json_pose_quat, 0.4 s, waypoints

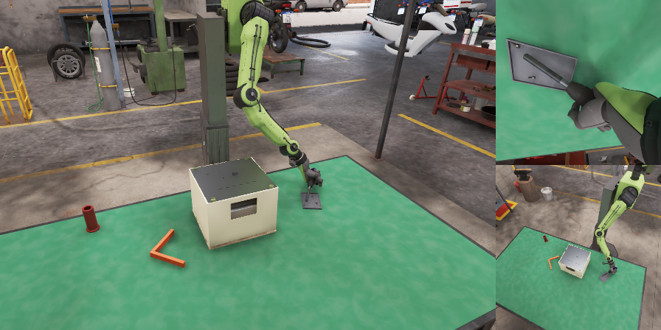R 295 -503 52, 83 -53 -19, -2 32 -95, 0, tips 35 64 103, 20 37 68, 5 36 67, -9 34 61. Base. Camera -363 -1631 846, 22 84 -49, 97 -25 1
{"arm": {"position": [0.295, -0.503, 0.052], "rotation": [0.376, -0.281, 0.719, -0.513], "gripper": 0.000, "thumb": [0.035, 0.064, 0.103], "index": [0.020, 0.037, 0.068], "middle": [0.005, 0.036, 0.067], "ring": [-0.009, 0.034, 0.061]}, "base": [0.000, 0.000, 0.000]}

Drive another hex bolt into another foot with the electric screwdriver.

{"arm": {"position": [0.290, -0.506, 0.042], "thumb": [0.034, 0.065, 0.102], "index": [0.021, 0.046, 0.057], "middle": [0.005, 0.045, 0.061], "ring": [-0.010, 0.044, 0.053]}}
